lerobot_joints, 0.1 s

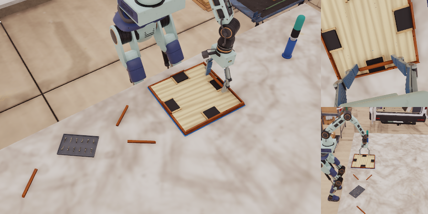R joints 1 45 12 106 -24 33 -59, 503 41 39, -1 -8 -100, -100 6 0, 112. Torso joints 355. Base. Camera 1209 -714 1099, -53 34 -78, 56 83 -1
{"j1.pos": 1.4, "j2.pos": 44.7, "j3.pos": 11.5, "j4.pos": 106.1, "j5.pos": -23.9, "j6.pos": 32.8, "j7.pos": -59.5, "grip.pos": 81, "t1.pos": 355.1, "forward.pos": 0.0, "left.pos": 0.0, "turn_left.pos": 0.0}

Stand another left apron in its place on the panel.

{"j1.pos": -14.2, "j2.pos": 46.5, "j3.pos": 2.1, "j4.pos": 101.3, "j5.pos": -30.1, "j6.pos": 43.5, "j7.pos": -47.2, "grip.pos": 74, "t1.pos": 354.9, "forward.pos": 0.0, "left.pos": 0.0, "turn_left.pos": 0.0}
